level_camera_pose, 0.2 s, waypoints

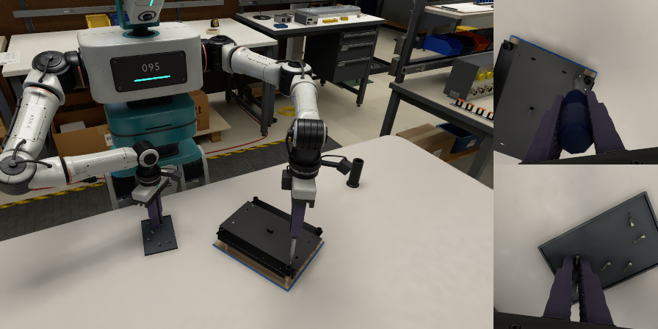R -269 767 785, 0 100 -1, -30 -1 -95, 9. L 133 592 599, 0 100 0, -8 0 -100, 29. Base. Camera 782, 1 57 82, 100 -2 0
R433692446500600499470499405009 L533648400500600500492500400029 B500500500

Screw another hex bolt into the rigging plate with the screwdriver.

R433692446500600500470499405009 L533649400500600500492500400000
